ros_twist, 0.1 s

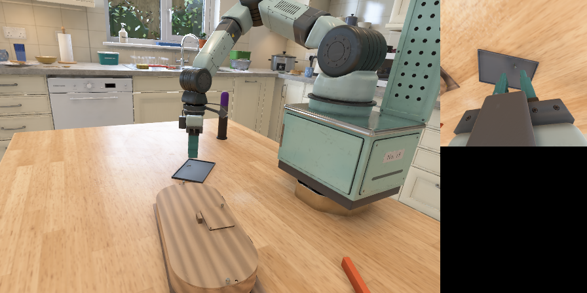R 281 -310 53, 4 7 -100, -35 -93 -8, 28. Camera 606 414 370, -47 -81 -35, -87 48 7

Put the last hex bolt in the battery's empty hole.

twist: {linear: {x: 0.008, y: 0.005, z: 0.028}, angular: {x: 0.63, y: -0.29, z: -1.18}}
gripper: {position: 0.028}
